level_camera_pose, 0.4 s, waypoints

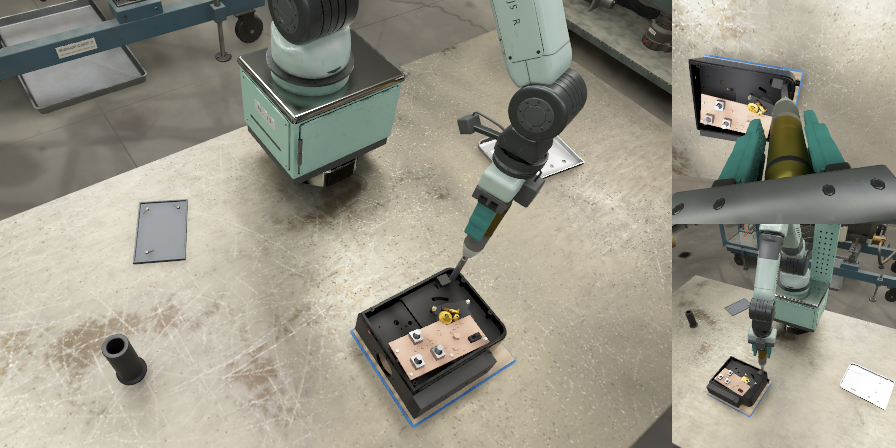R 276 602 473, -5 100 -6, 64 8 77, 42. Camera 829, 6 80 60, 100 -8 0
R569650368495600494564508577042

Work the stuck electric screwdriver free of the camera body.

R570652368493600496563508577042
